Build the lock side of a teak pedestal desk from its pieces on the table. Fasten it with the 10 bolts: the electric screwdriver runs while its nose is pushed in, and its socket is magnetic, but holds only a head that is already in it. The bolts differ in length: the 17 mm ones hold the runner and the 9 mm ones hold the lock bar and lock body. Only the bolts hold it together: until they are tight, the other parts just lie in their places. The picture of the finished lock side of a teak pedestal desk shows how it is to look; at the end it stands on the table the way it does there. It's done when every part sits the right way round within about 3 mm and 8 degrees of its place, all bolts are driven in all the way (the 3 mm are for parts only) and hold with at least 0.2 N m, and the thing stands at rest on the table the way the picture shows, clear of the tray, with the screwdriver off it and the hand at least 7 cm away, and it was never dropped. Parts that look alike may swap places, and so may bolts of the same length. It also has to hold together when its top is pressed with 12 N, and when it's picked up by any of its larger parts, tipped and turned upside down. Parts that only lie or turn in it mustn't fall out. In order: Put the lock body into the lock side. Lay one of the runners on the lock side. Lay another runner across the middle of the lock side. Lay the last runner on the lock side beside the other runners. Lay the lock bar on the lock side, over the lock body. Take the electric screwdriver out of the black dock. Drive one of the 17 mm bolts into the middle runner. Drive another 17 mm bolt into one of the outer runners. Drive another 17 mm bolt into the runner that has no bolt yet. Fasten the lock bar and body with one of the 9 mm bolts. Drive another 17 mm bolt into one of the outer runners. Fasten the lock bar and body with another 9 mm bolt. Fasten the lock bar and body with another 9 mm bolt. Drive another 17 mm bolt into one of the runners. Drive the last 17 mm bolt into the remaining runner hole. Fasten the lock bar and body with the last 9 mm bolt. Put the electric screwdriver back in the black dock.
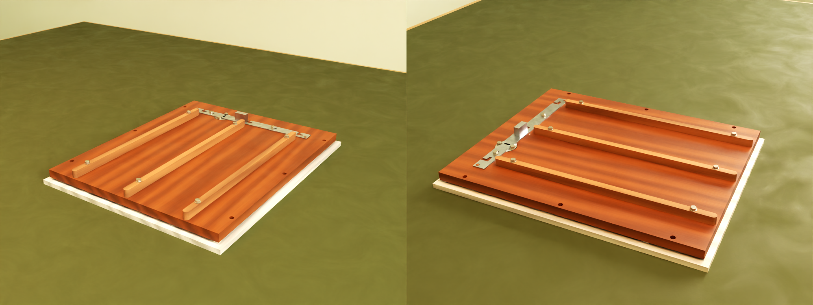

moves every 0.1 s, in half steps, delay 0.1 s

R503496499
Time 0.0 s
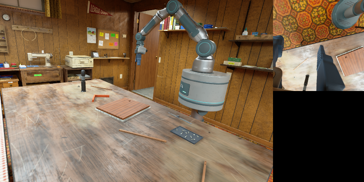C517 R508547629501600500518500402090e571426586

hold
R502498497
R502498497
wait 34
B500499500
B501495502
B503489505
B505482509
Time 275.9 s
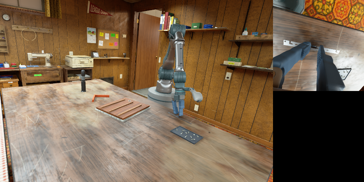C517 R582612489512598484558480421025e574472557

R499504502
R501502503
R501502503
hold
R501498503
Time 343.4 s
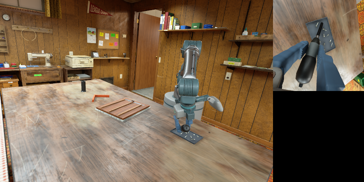C517 R571600424521593530597476506031e583501489

hold
R501498503500504507500
R500500500501510517500
R498500499502512526500
R498498499502514526500
R497498501501510520500
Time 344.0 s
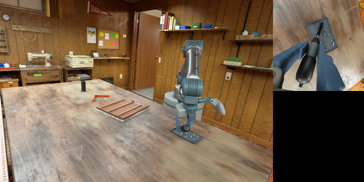C517 R570601424512594531599488499031e586501488

hold
hold
hold
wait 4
R501496503499502502500
R502498501499508509500
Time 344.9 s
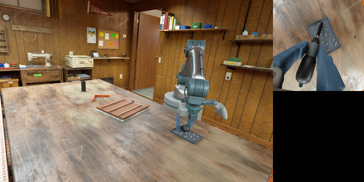C517 R570601424507595531600494496031e587500488

R500500500502514518500
R498500499503516524500
R498498499501514524500
R499496502499508516500
hold
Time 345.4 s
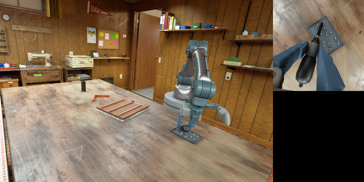C517 R570602423494594533598512484031e591501487

hold
hold
hold
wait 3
R499498502501504506500
R498500503504508515500
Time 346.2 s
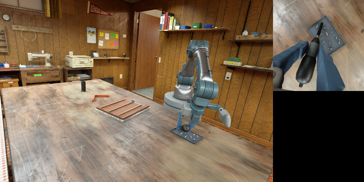C517 R570602423493594534598513483031e591501487

R498500503504512522500
R498500503504514527500
R496498502501510520500
R499498502
R499496502499502502500
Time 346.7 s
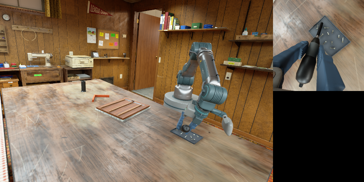C517 R569603423481591538592529476031e594503484

hold
hold
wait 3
R499496502499502504500
R497498501501506513500
R497498501501512520500
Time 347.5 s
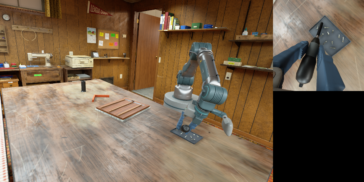C517 R569603423479590539591533473031e595504484

R497498501502514526500
R497498501502512523500
R498498503500508514500
hold
hold
